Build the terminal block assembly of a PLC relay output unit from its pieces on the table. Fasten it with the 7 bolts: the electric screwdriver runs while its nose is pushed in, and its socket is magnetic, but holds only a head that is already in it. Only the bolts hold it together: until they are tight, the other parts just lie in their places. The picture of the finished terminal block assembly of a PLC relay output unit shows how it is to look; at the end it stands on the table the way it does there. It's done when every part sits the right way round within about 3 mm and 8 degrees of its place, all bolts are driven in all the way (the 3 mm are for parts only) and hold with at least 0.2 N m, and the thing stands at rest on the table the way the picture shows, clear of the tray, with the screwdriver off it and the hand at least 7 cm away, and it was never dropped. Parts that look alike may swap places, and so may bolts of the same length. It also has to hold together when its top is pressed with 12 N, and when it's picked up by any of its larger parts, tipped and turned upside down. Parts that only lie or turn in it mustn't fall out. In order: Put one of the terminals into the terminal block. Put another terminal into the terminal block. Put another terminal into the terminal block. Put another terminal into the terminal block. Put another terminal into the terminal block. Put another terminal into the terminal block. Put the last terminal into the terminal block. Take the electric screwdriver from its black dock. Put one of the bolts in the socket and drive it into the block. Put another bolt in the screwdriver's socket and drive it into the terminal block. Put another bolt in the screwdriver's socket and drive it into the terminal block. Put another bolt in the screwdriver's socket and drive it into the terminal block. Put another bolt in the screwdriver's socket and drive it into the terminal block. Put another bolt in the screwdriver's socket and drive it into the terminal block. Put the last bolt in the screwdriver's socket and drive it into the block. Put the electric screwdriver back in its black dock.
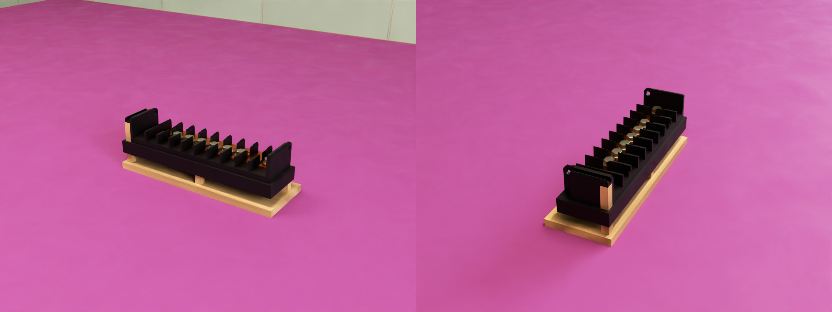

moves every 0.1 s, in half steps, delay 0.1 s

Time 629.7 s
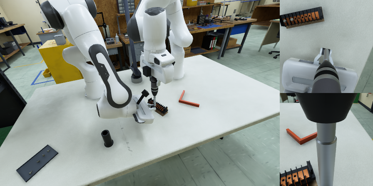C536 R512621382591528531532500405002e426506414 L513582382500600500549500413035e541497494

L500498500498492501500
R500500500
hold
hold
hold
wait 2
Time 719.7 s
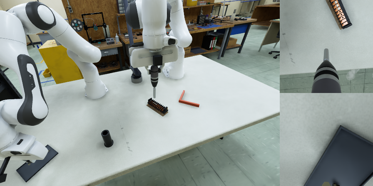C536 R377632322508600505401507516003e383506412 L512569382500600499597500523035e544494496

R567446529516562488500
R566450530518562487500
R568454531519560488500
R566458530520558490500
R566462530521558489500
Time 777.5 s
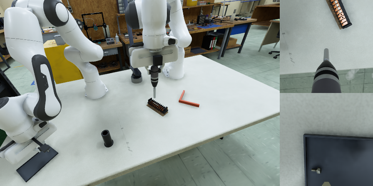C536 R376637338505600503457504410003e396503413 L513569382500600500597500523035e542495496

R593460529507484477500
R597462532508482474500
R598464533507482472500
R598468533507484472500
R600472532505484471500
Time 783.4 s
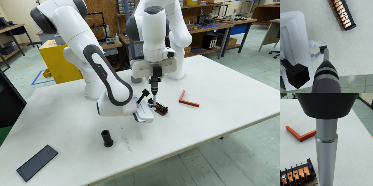C536 R512621382590532530532500405003e417507410 L512581382500600500597500523035e539497495

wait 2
L502500499500504500500
L501500497500510500500
L502500499500518500500
L501500502499524498500
L501500502499528498500
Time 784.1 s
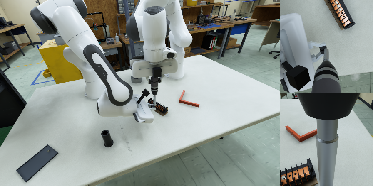C536 R512621382590532530532500405003e417507410 L513582382500600500599500511035e539497494

L498498501499530498500
L498496501500532500500
L497496499500534500500
L499496498500536500500
L499496498500540500500e513496494
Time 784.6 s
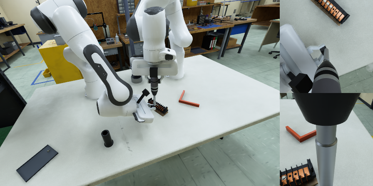C536 R512621382590531530532500405003e417507410 L512582382500600499598499480035e540497494

L502496499500542500500
L502496499500542500500
L500496500500546500500
L500496500500548500500
L500496500500548500500
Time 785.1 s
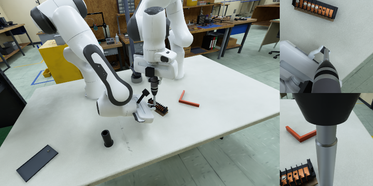C536 R512621382590531530532500405003e417507410 L512582382500600499578500437035e543496493

L500496500500550500500
L499498498500550500500e511496495
L499498498500548500500
L500498500500532500500
L500498500498502501500
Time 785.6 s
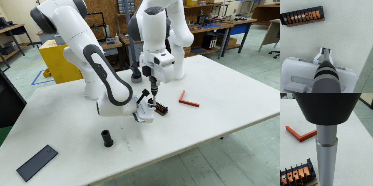C536 R512621382590532530532500405003e417507410 L512582382500600500549500413035e545496492

L500500500498488501500
L500500500500502500500
L500500500500510500500
L500500500498500501500
L500500500498492501500
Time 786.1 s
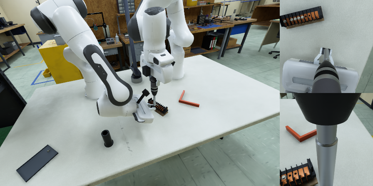C536 R512621382590532530532500405003e417507410 L512582382499600500550500414035e544496492

hold
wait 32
R500500500500500500514
R500500500500500500510
hold
hold
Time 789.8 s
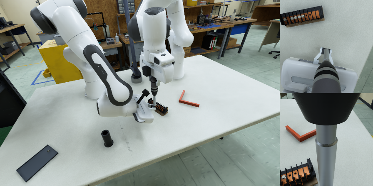C536 R512621382590532530532500405012e417507410 L512582382499600499552500415035e544496492

R497500499
R491498496
R482494494
R481494493
R480494494500500500487 L501496502500500496500
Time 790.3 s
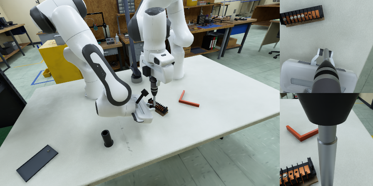C536 R509620381590532530532500405013e416506411 L512582382499600499552500415035e544496492

R473492498500498500500 L504496507494502483500
R472494512500496500500 L507494515487504468500
R492510545499494503500 L513494525482508455500
R516524572498492504500 L519500538480510449500e508486532
R528530588499488506500 L524514558486514455500
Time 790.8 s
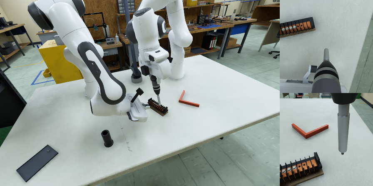C536 R507622389588533533536499407000e416504413 L515582387529595486544474414035e544494498

R528532588499488506500 L528530572496518474500
R529530585499490506500 L526544573511518507500
R525530579499490506500 L522550566523516533500
R518530564499492506500 L514542550527512547500
R514532545499494503500 L508532532524506546500
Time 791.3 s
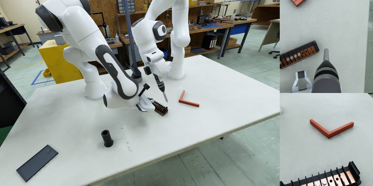C536 R513629408583537541544500410000e423506412 L521592403523597489532481407035e562488502

R509532523 L505522520518504536500
R503530505 L503512512509502523500
R499516498 L500504504505500511500
hold
R500500500 L500498500500500500500
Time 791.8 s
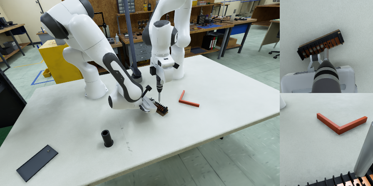C536 R514636413582538542545500411000e425511408 L522596407499600500532500405035e566488502

hold
hold
hold
hold
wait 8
R500504500 L499502498
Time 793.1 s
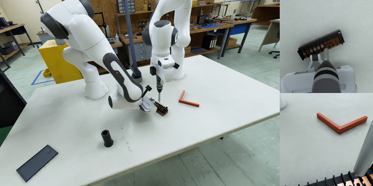C536 R514636413582538542545500411000e425511408 L522596407499600499532500405035e566488502

R501510502e497512488 L498508501
R501514502499502498500 L498512501
R500512500 L500514500
R499508498 L500514500
R500506500 L500514500
